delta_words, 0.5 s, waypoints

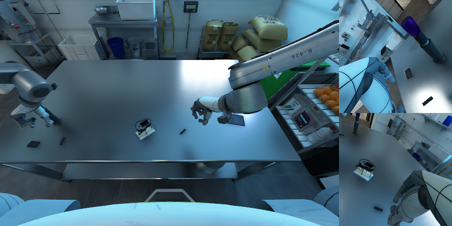R 128 458 319, -10 99 -4, -61 -2 79, 0, tips 18 39 122, 19 62 124, 7 47 80, -11 43 72. L -598 497 310, 0 97 -25, 100 3 9, 36, tips 14 -15 126, 17 -88 129, 7 -47 80, -11 -44 71. Base. Head 0 52. Camera 660, 0 79 61, 100 0 0

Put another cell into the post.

R right 0t500501500i500499500m500500500r500500500 L down 75 near 1 tipaway 0 close 16t502489497i501514494m500500499r500500499 B500500500
